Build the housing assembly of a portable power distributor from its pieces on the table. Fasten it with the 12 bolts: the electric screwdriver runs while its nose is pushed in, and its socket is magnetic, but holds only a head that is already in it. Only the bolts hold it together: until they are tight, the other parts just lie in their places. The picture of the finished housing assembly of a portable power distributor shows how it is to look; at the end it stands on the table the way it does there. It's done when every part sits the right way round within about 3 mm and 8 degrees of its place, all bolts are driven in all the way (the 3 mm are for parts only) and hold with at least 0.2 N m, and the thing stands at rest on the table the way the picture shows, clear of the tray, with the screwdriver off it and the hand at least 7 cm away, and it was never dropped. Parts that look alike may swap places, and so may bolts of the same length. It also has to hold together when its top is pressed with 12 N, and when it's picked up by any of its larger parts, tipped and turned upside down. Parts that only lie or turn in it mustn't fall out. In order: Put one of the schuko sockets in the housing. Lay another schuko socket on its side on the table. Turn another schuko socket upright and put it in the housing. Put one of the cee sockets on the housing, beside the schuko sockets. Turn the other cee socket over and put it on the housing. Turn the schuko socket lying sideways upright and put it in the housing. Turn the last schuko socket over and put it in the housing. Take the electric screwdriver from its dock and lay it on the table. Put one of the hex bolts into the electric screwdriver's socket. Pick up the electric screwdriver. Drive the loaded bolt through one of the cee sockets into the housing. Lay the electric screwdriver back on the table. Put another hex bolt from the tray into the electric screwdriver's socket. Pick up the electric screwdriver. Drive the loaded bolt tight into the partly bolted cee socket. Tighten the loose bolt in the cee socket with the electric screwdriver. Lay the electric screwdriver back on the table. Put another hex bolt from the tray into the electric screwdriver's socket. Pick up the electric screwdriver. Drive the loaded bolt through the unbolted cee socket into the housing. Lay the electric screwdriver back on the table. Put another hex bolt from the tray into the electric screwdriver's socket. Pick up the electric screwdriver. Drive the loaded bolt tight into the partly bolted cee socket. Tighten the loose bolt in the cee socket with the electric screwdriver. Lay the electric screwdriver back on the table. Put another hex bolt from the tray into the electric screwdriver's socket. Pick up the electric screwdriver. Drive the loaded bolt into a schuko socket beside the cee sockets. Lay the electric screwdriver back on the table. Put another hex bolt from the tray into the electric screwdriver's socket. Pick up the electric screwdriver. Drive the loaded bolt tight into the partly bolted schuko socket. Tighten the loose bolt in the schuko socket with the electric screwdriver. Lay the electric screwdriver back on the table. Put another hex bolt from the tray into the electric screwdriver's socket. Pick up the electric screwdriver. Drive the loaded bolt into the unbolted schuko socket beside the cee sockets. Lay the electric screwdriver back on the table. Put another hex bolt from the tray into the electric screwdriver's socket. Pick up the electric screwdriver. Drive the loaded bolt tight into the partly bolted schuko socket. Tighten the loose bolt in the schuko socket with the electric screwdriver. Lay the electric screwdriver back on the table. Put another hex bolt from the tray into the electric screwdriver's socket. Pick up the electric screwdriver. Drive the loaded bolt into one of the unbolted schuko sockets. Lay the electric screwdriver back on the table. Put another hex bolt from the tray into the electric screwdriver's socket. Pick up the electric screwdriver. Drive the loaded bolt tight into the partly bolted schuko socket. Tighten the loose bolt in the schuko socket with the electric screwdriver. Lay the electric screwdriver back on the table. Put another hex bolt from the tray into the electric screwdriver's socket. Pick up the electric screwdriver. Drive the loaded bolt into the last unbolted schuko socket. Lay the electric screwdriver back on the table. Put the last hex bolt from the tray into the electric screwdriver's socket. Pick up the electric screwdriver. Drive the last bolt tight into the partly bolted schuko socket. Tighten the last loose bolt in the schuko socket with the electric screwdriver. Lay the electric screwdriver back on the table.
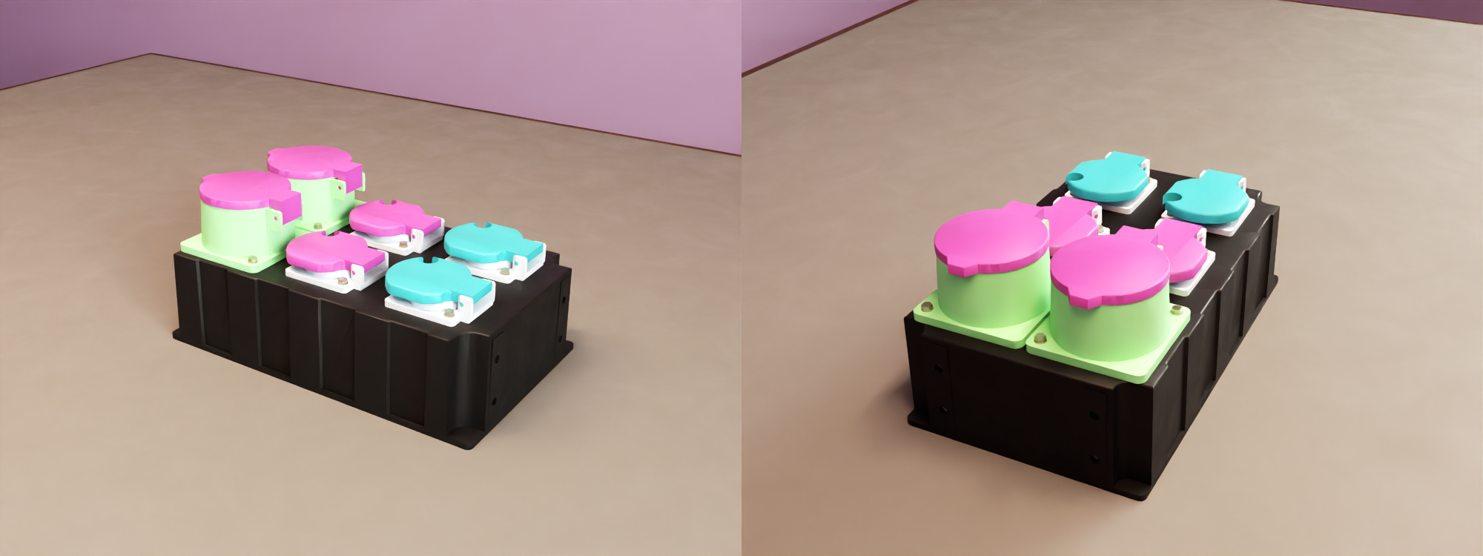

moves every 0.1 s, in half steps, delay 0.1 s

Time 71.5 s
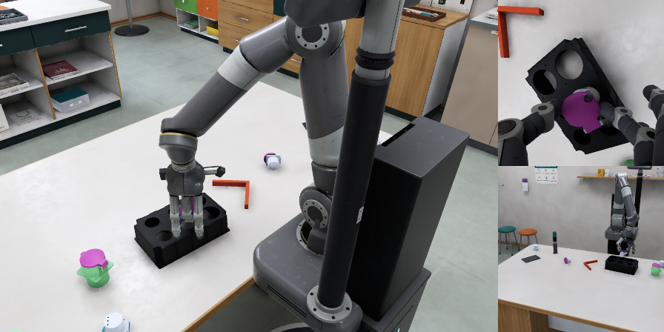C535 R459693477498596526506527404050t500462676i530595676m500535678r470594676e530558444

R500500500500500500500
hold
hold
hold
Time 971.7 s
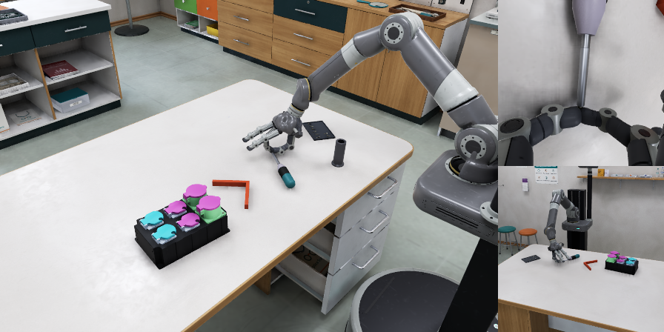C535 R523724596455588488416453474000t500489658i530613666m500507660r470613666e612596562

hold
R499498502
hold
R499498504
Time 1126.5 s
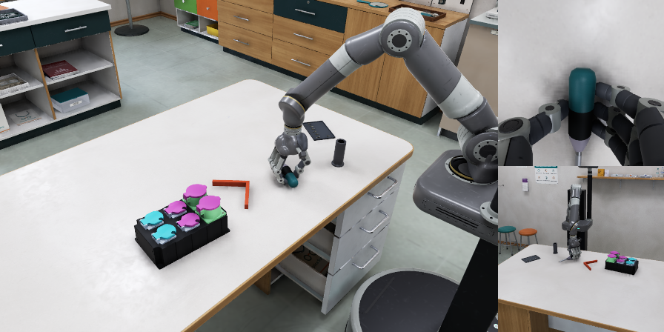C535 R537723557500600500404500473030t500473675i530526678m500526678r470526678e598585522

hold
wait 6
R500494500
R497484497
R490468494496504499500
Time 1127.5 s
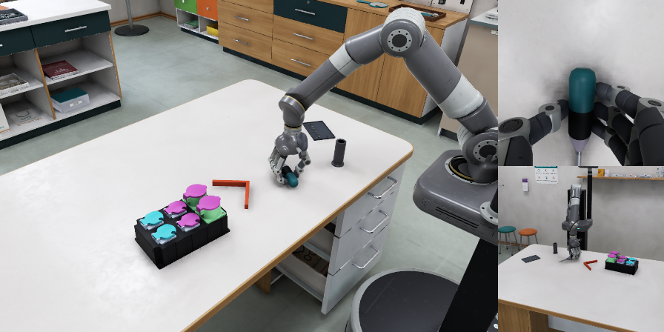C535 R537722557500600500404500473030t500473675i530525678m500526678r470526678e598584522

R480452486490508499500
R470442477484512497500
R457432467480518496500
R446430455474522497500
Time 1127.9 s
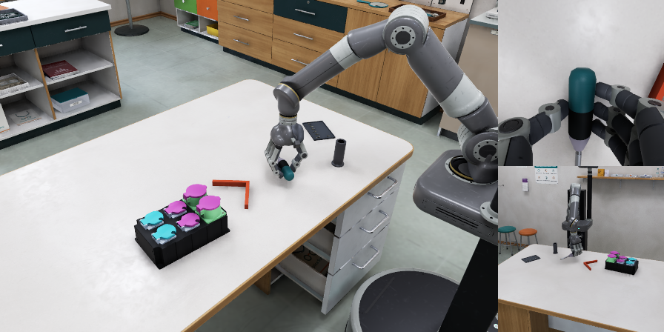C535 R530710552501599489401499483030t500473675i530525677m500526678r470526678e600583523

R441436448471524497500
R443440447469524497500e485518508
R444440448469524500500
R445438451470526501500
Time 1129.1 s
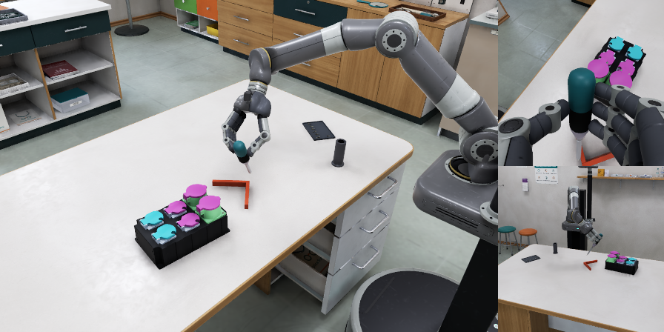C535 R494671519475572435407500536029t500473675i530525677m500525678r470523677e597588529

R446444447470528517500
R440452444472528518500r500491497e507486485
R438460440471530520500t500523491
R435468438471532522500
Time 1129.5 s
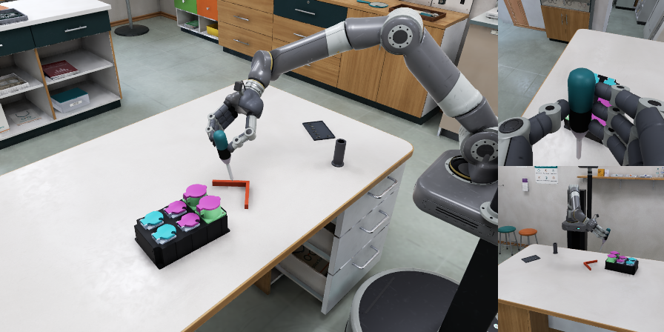C535 R481659507454553429416499554029t500473675i530525677m500525678r470523677e599585527

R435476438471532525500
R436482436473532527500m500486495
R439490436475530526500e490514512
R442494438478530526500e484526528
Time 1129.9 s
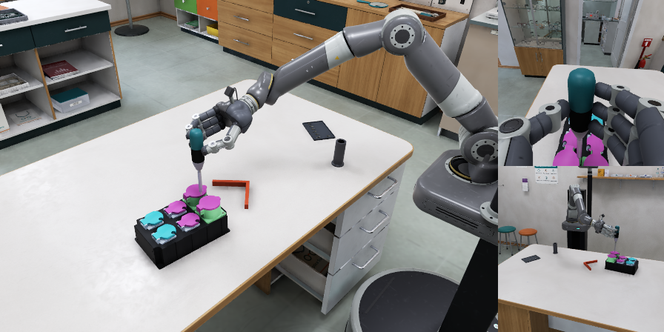C535 R464653491428524434432499573028t500473675i530525677m500525678r470523677e598586526

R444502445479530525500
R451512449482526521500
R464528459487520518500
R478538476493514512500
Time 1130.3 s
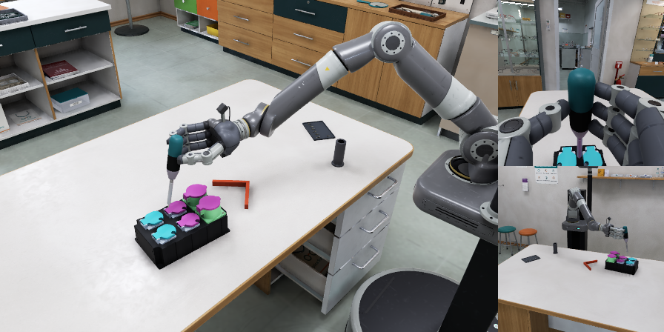C535 R453654481416505446445500584028t500473675i530525677m500525678r470522677e593592528

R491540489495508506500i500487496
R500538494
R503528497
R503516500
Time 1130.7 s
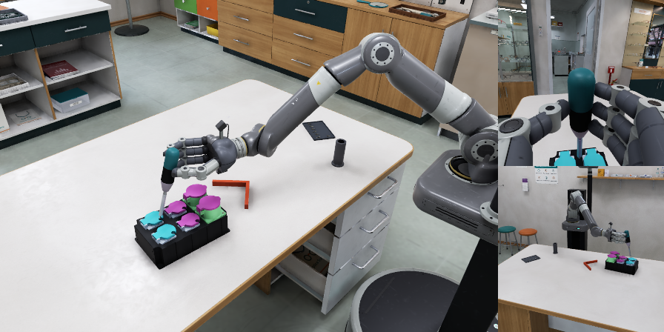C535 R451663480413500450450500587028t500473675i530525677m500525678r470522677e587599526

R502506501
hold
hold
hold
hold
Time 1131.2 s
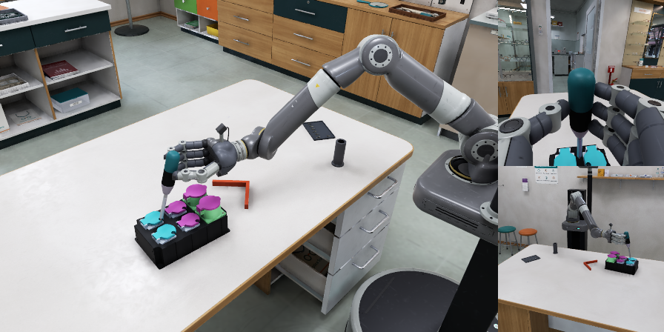C535 R451664480413500450450500587028t500473675i530525677m500525678r470522677e586601526

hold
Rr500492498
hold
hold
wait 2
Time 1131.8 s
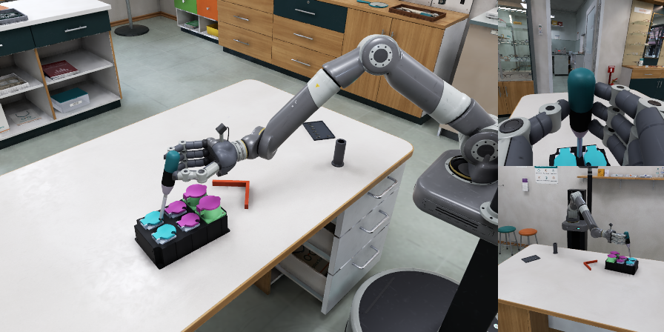C535 R451664480413500450450500587028t500473675i530525677m500525678r470523677e586601526

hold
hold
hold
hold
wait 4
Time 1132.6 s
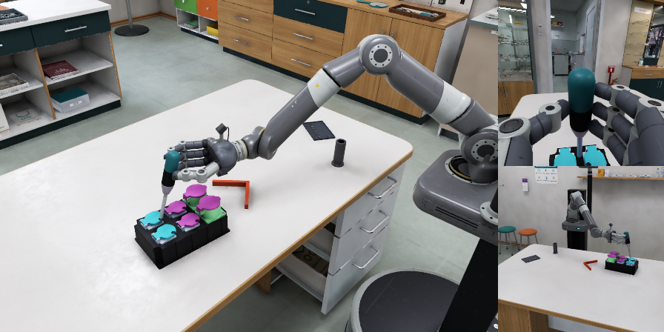C535 R451664480413500450450500587028t500473675i530525677m500525678r470522677e586601526

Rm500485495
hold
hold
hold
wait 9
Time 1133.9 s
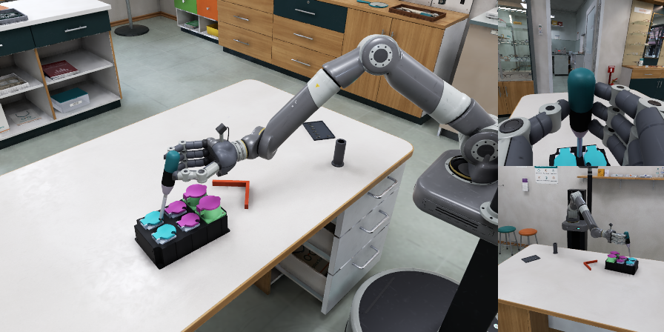C535 R451664480413500450450500587028t500473675i530525677m500525678r470522677e586601526

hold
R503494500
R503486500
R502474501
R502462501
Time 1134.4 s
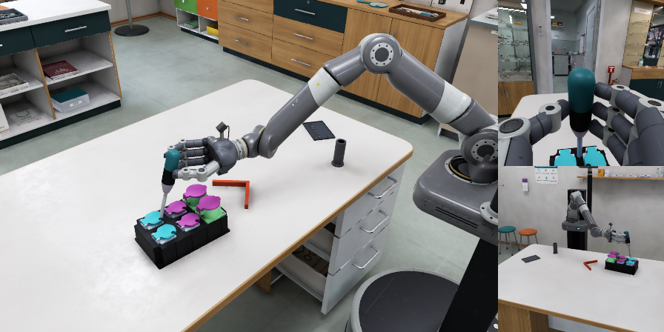C535 R451662480413500450450500587028t500473675i530525677m500525678r470522677e587599526

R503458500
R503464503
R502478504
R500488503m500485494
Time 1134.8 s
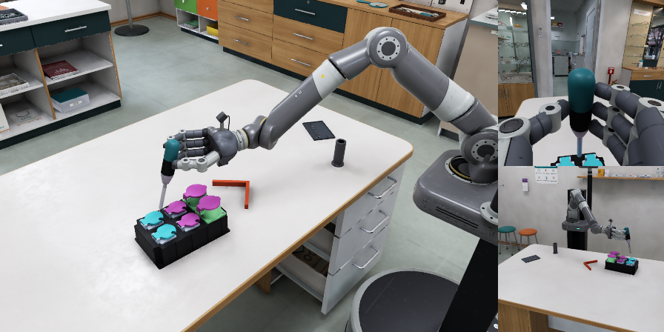C535 R452655480413500450450500587028t500473675i530525677m500525678r470522677e589596526

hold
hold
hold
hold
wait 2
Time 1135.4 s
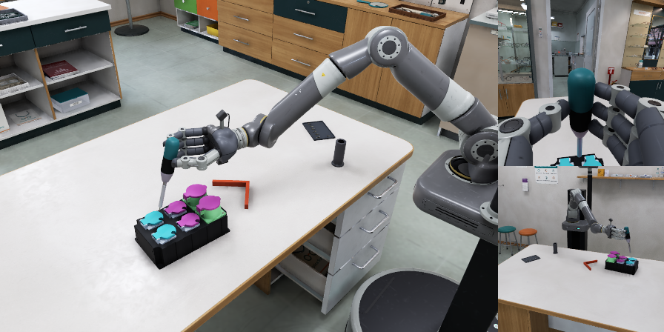C535 R452654480413500450450500587028t500473675i530525677m500525678r470522677e590595526

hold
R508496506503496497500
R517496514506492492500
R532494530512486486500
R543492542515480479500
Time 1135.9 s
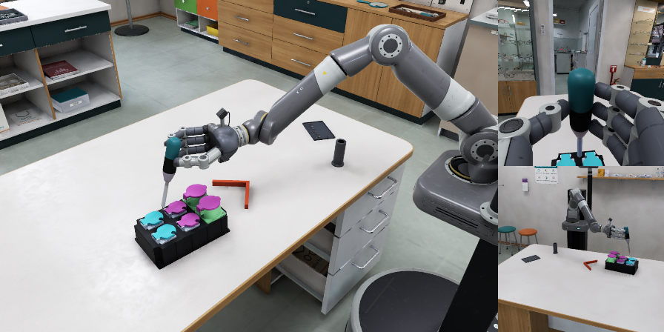C535 R454655482416506446446499584028t500473675i530525677m500525678r470522677e593592528

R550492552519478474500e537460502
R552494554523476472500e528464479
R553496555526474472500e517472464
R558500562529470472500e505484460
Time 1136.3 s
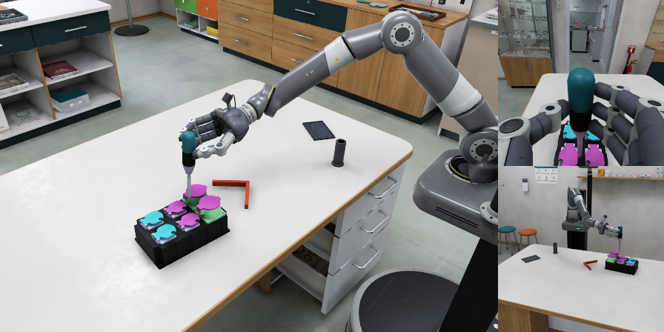C535 R464654491427526437435499576028t500473675i530525677m500525678r470522677e599585527

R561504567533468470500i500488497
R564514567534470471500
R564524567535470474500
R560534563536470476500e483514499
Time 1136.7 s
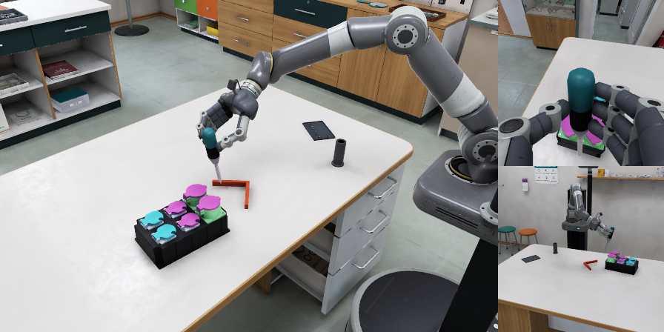C535 R478657505450555433419498559028t500474675i530525677m500525677r470522677e600583522

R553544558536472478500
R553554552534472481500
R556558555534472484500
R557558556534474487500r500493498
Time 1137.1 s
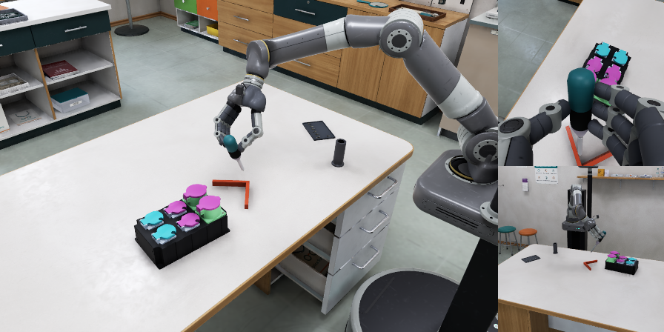C535 R492669520476580445408499539028t500474675i530525678m500525678r470522677e597586522

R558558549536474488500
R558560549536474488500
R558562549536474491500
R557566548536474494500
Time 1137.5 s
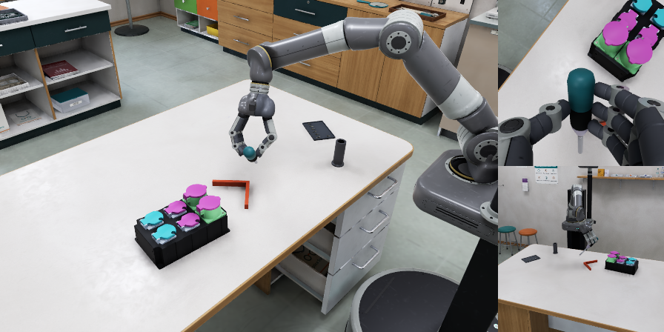C535 R504681530490592462403498522028t500474675i530525677m500525678r470522677e597585520

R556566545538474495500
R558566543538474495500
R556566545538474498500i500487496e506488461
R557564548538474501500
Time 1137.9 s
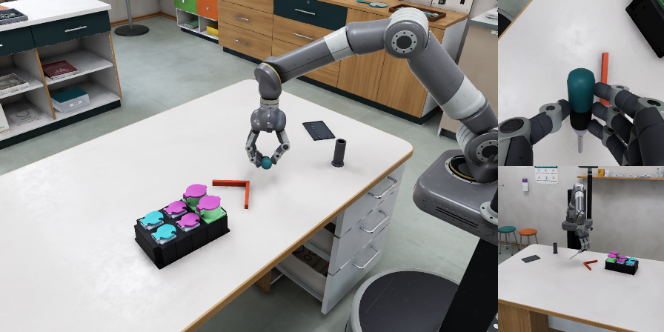C535 R516696541498599487400499503028t500474675i530525677m500525678r470522677e598583515

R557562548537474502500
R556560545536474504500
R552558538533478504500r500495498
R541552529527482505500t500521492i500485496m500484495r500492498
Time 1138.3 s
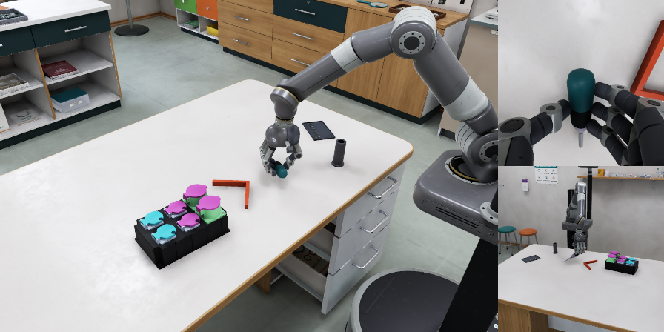C535 R528710552496599513401498484025t500476675i530524678m500524677r470519676e600580508

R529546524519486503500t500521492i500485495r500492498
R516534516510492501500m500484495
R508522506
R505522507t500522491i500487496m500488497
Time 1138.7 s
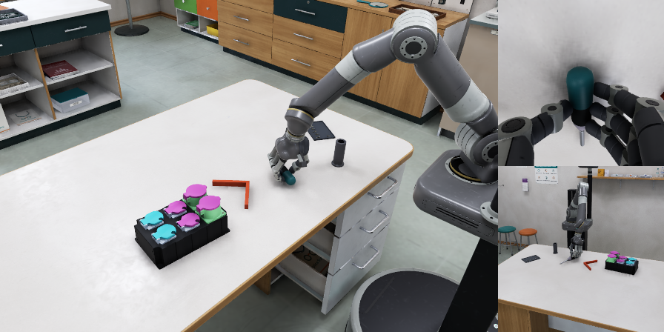C535 R534719557490596528404498473023t500476674i530524678m500522677r470518676e599581503

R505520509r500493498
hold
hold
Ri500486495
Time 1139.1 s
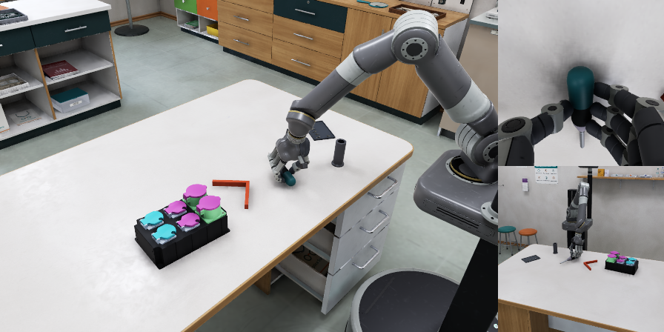C535 R534719557490595529404498473023t500477674i530524679m500523677r470519676e599581503

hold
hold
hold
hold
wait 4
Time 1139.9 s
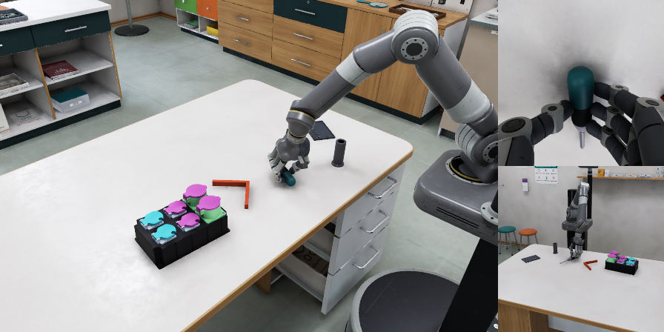C535 R534719557490595528404498473023t500477674i530525679m500523677r470519676e599581503

hold
R504520511t500514495i500491497m500491498r500495499
Rt500503499i500498500m500498500r500499500
Rt500499500i500501500m500501500r500501500
Rt500497500i500502500m500502500r500502500
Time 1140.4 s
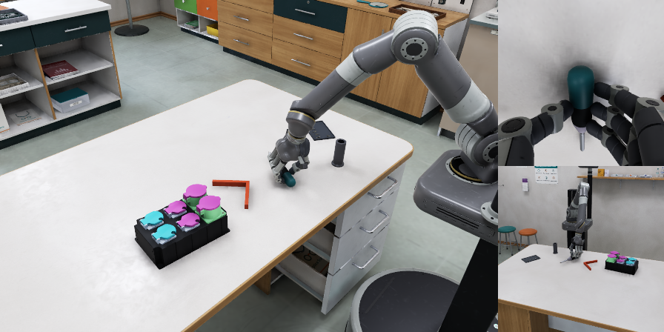C535 R534720557490595528404498472024t500477674i530526679m500524678r470520676e599582503

Rt500496500i500503499m500503499r500503500
Rt500495501i500506500m500504500r500505501
Rt500486501i500511499m500512500r500514502
Rt500484502m500513501r500517503
